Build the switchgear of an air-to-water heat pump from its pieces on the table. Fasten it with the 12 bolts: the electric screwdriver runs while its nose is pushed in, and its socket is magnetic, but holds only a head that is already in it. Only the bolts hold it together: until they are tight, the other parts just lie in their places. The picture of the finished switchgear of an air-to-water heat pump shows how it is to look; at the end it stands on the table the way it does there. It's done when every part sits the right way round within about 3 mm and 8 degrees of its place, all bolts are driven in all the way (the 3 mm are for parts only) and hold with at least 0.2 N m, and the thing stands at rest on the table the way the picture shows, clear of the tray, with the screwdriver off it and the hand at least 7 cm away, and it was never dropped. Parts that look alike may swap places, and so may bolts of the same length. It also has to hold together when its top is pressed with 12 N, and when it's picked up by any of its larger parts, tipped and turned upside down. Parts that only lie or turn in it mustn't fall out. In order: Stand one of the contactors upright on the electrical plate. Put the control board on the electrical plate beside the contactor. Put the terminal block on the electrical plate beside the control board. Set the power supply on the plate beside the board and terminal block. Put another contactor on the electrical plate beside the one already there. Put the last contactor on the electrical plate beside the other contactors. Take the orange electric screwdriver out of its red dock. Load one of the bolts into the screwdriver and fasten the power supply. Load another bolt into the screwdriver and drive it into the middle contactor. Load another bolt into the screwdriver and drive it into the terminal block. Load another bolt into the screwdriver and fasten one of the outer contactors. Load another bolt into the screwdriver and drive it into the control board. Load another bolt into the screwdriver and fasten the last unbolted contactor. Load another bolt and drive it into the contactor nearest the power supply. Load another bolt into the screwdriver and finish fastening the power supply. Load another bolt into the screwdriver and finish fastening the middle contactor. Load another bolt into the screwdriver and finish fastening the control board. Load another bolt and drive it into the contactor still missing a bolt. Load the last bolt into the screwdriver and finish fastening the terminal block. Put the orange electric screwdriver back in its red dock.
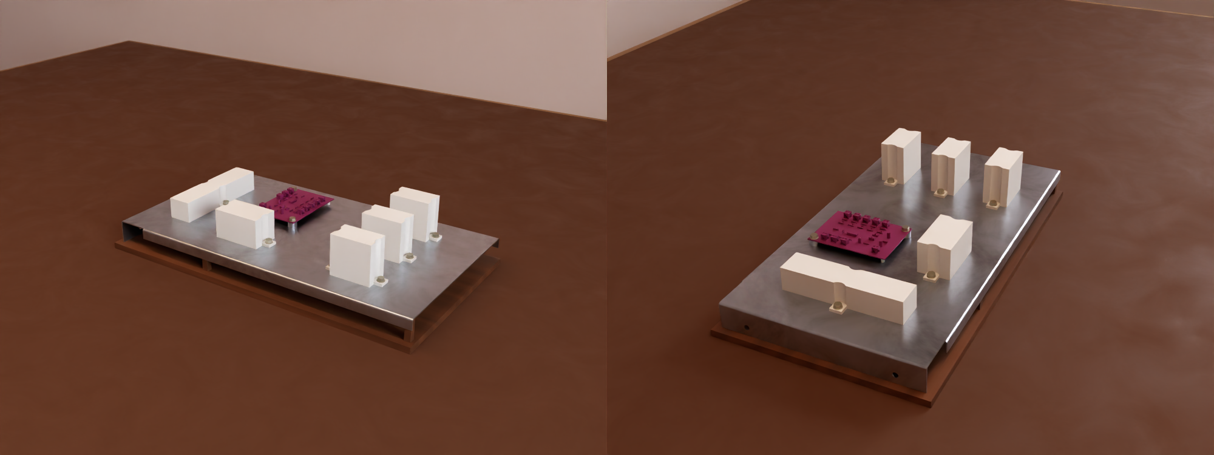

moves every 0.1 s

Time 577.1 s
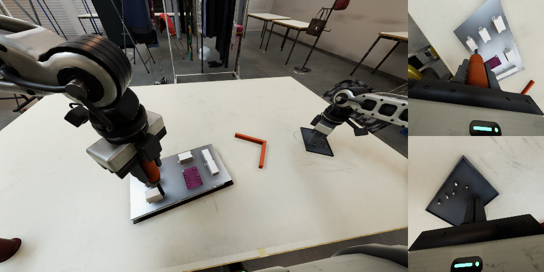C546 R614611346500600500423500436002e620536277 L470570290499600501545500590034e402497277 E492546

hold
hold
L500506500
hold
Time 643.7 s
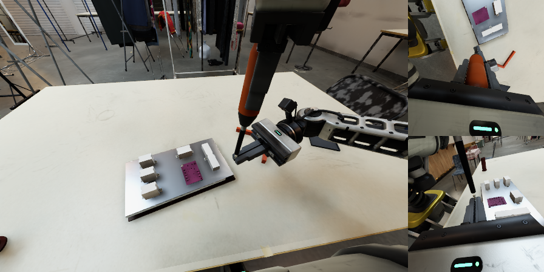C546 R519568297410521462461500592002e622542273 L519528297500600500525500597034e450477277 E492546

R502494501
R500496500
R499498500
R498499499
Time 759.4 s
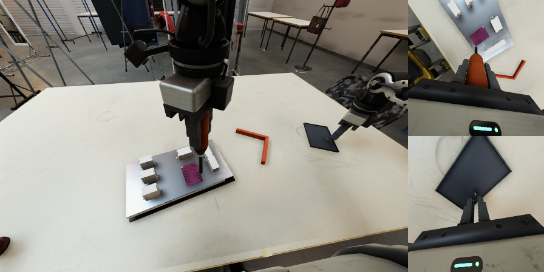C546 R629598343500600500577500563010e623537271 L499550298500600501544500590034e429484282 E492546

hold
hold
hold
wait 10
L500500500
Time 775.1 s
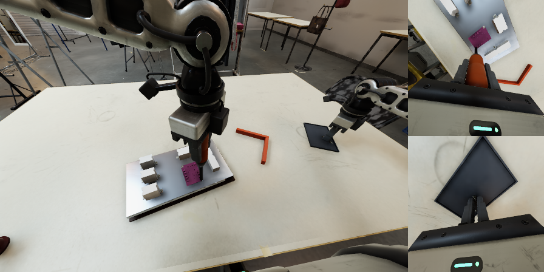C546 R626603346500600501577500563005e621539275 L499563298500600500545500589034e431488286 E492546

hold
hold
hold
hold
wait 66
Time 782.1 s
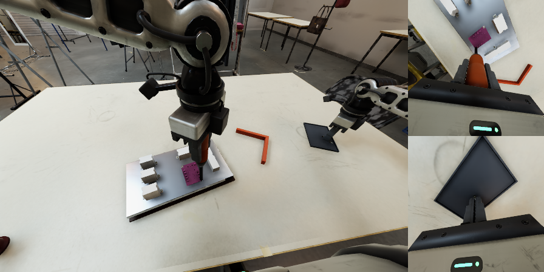C546 R626603346500600500577500563002e621539275 L499563298500600500545500589034e431488286 E492546

R500499500 L500490500
R500494500 L500467500e496487489
R499486499 L500461500
R497478497500499501500 L501472499
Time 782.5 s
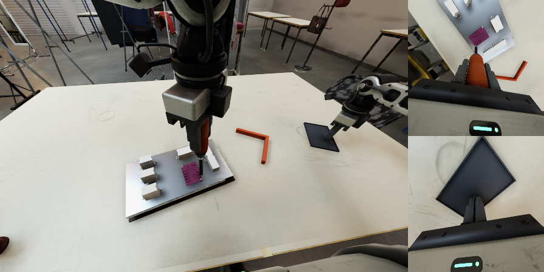C546 R626600346500600500577500563002e621538274 L499552298500600500545500589034e429484282 E492546

R489478494498495505500 L506478498
R478481490497491509500 L513472497
R466485485496487513500 L518465495
R457489480495484517500 L521463493e520486490
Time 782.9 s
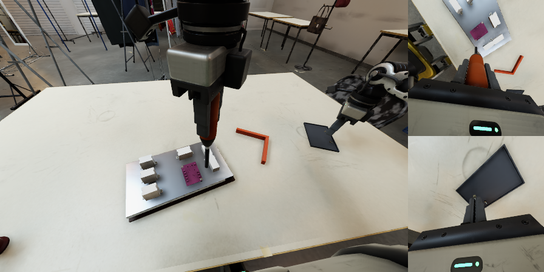C546 R617592342488599496568511572002e623536272 L503540297500600500545500589034e433481280 E492546

R451492477495482520500 L523466494
R449491476497482521500 L523473497
R449491476498482522500 L521484500
R447492477499483522500 L518496503
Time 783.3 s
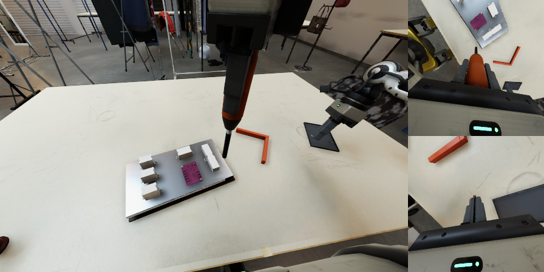C546 R595587332462591484539531586002e624536269 L513528295499600500545500589034e443477277 E492546

R448492478500484523500 L513502504
R449491478502484524500 L508503504
R450490477503485524500 L504502502
R450491476504486524500
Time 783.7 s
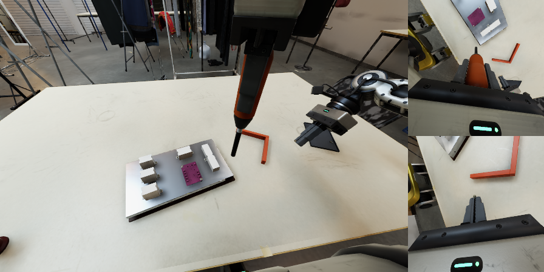C546 R573583322439575474506537593002e625536266 L517529297500600500545500589034e448478278 E492546

R450491476505487524500
R451491477505488525500e500501500
R451490478506490525500
R451488479507491525500
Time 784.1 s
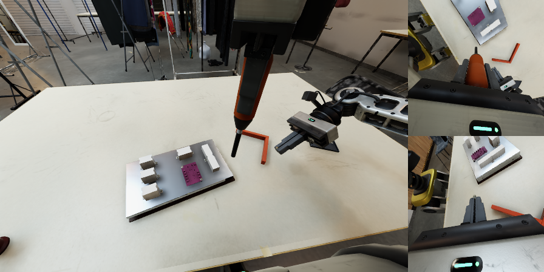C546 R552580312421551466476526594002e625538266 L517530297500600500545500589034e447478278 E492546

R452488479507492525500
R453489480508494524500
R457491481506496520500
R462491484504497514500
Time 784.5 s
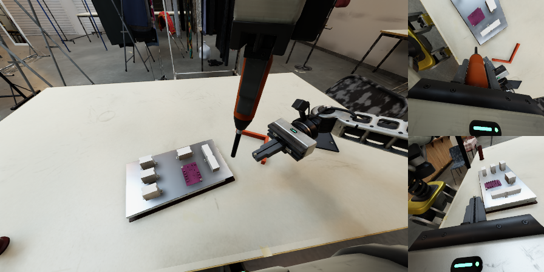C546 R532575303411526462462505592002e623542268 L517530297500600500545500589034e447478278 E492546

R469492487503499508500
R475494489
R482496492
R488496494
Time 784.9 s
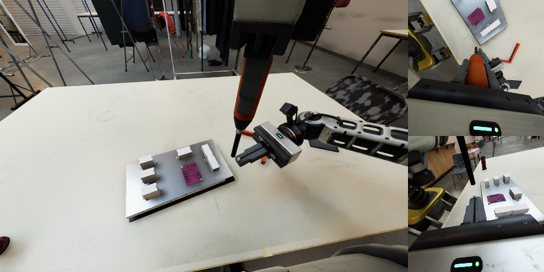C546 R520572298410521462461500592002e622546271 L517530297500600500545500589034e447478278 E492546

R493497496
R497499499
hold
hold
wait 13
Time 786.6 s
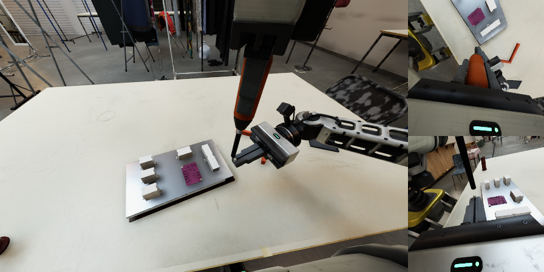C546 R518571297410521462461500592002e621546271 L517530297500600500545500589034e447478278 E492546

hold
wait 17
R497496500e499497503
R495492500
R496491500 L500499500
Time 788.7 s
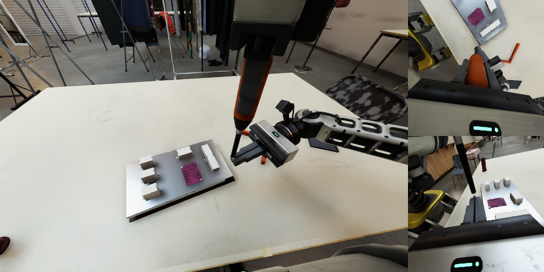C546 R517569297410521461461500592002e621545272 L517530297500600500545500589034e447478278 E492546

R499494501
R499496501
R499498500
R498499499
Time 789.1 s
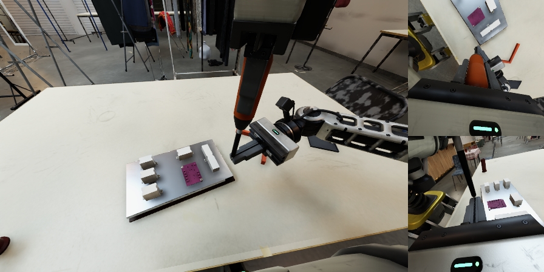C546 R517568297410521462461500592002e621545273 L517530297500600500545500589034e448478278 E492546

R498499499
hold
R499499499 L500499500500501499500
L501499500500512499500
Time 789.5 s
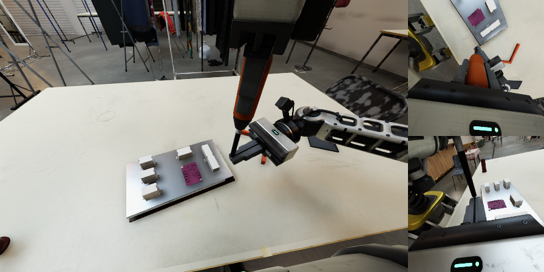C546 R516568297410521462461500592002e621545273 L517530297499600500547500588034e448478278 E492546

R500500499 L501500500500524499500
R501500500 L501500500500530499500
R502500501 L500499501500532499500e497508506
L500499501500532499500
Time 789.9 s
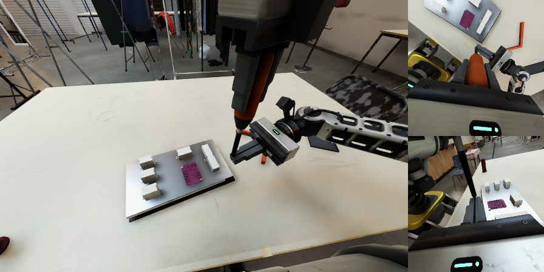C546 R517568297410521462461500592002e621545273 L517530297500600500581500558034e447481282 E492546

R501500501 L500499500500531500500
R500499500 L500499500500531500500
L500500499500531500500
L500500499500531500500
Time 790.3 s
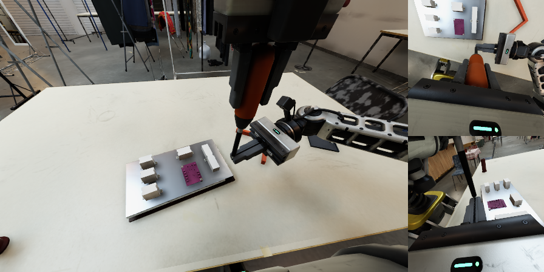C546 R517567297410521462461500592002e621545272 L517529297499600500599500514034e447485285 E492546

L500500500500531500500e500506504
L500500501500531500500
R499499499 L500499500500531500500
L500499500500532500500
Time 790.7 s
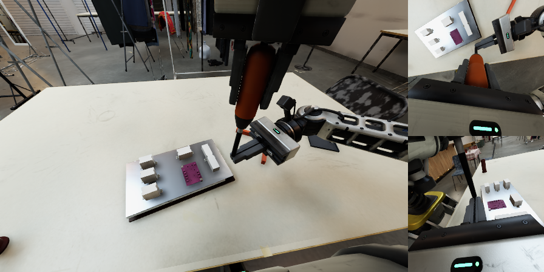C546 R517567297410521462461500592001e621545272 L517529297499600500595501468034e447488287 E492546

L499499501500530499500
L500499501501519499500
L500499500501507499500
hold
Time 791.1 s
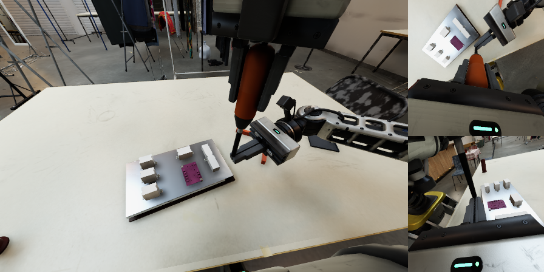C546 R517567297410521462461500592002e621545272 L517530297500600500584500446034e447491289 E492546

hold
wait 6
R500501500500500500515
R500501500500500500506
hold
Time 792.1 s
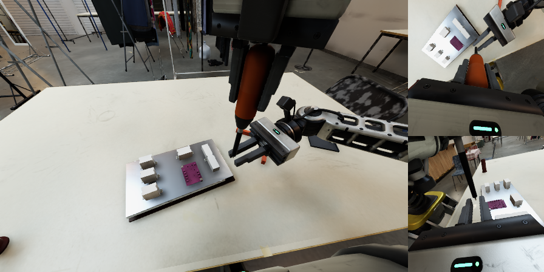C546 R517567297410521462461500592006e621545272 L517530297500600501584500446034e447491289 E492546

hold
hold
R500502500
R500505500
R499507500
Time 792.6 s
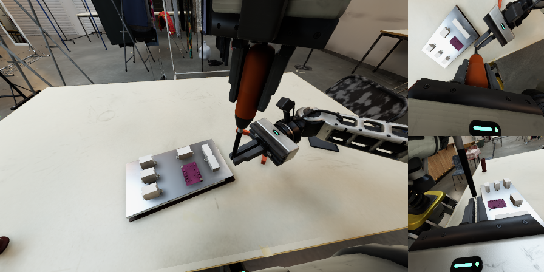C546 R517568297410521462461500592005e621545272 L517530297500600501584500446034e447491289 E492546

R499508499
R500508499
R501506500 L500499500
hold
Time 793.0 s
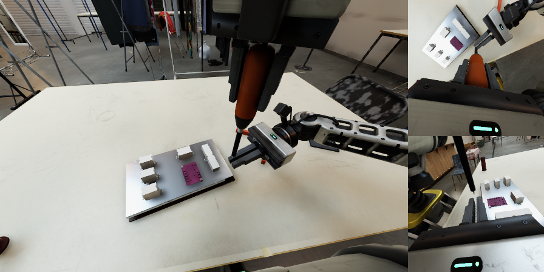C546 R517571297410521462461500592005e621546273 L517530297500600501584500446034e447491289 E492546

hold
hold
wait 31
R502500501 L498499500
R508501503 L491501498500499500500
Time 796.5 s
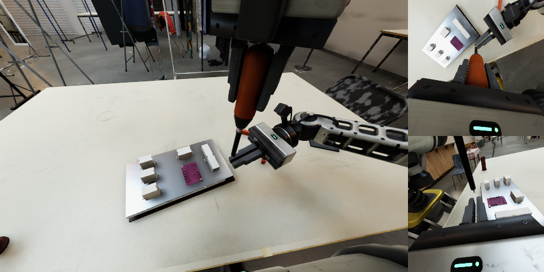C546 R517572297410521462461500592005e621546272 L516530297500600501584500447034e447491289 E492546

R516502507500500499505 L482503496500498500500
R527504512500500496500 L470506495500497500500e470501499
R536505516499501492500 L461508493500496501500
R544508518498502486500 L455510491499495501500
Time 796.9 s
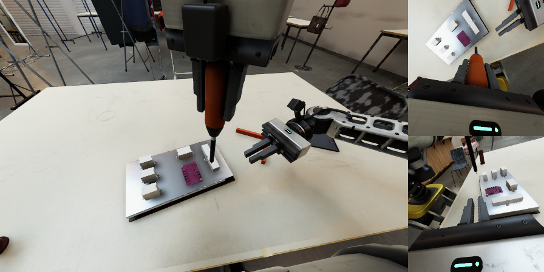C546 R531573303412528462462504592010e623543269 L502533294500600501587501451034e434492289 E492546

R548511518498503481500 L453511490499495500500
R550511518498504479500 L452511491500495500500e452509488
R551511518498505478500 L453510492500495500500
R550511519498506478500 L454510491500495501500
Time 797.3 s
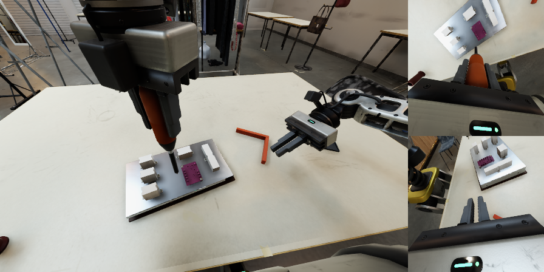C546 R553578311422553467472518594010e625537265 L481538290500600501591500458034e413497284 E492546

R549511519499507478500 L454511490500495501500e457512479
R550511518499507478500 L456512491500495500500
R551511518500508478500 L460513493499496500500
R550511519501509479500 L470515494499497501500
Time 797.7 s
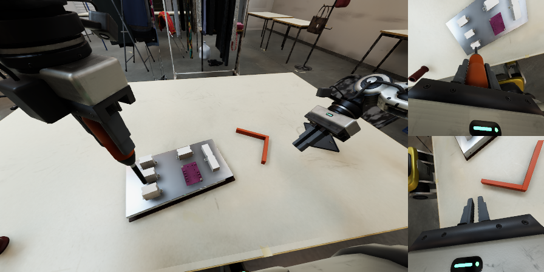C546 R575583319440576475491525596010e626535263 L463544287500600500593500464034e395504275 E492546

R550510519501509479500 L481515495
R551509519501510479500 L491511497
R552509520502510479500 L498506499500500500500
R553510521503510479500 L500502500
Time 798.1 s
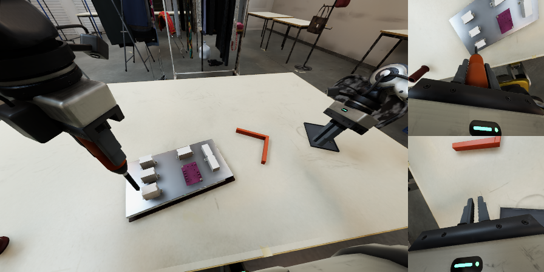C546 R597587327462591484513523597010e626534264 L460549286499600500594501465034e391508272 E492546

R553510522504511480500 L500500500
R553509523505511480500
R551510522506511481500e498499506
R546511519506510483500
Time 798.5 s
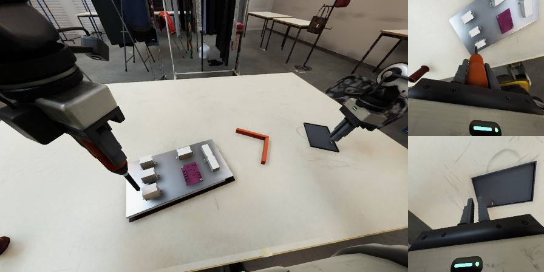C546 R620591336487599495534510594010e625536266 L460550286499600500594501465034e390508271 E492546

R539512514506508485500
R527515509504506489500
R515514506502503494500
R506510504501501498500
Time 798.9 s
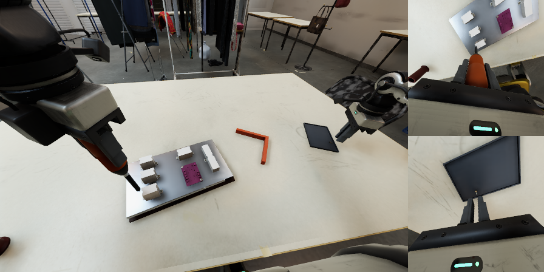C546 R630597340500600499541501591010e624536268 L460550286499600500594501465034e390508272 E492546

R502506502
hold
hold
hold
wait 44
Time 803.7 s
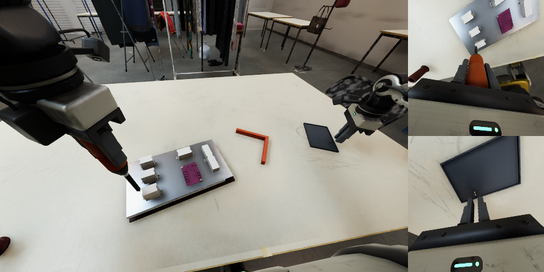C546 R630598340500600500541500591010e624537268 L460550286499600500594501465034e390508272 E492546

L500502500
L500506501
L499512501
L499516500e497506498
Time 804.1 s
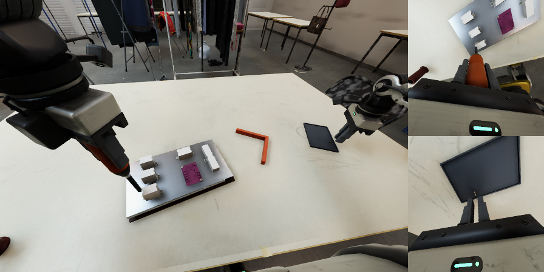C546 R630598340500600500541500591010e624537268 L459553286499600501594501465034e390510272 E492546

Re501498499 L499516499
L500514499
L500516499
L501518498
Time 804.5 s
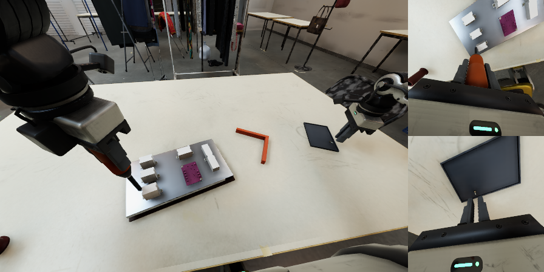C546 R630597340500600500541500591010e624536269 L459555287498600504594503465034e390510272 E492546

L500519497
L500520497
L500521497
L501522497
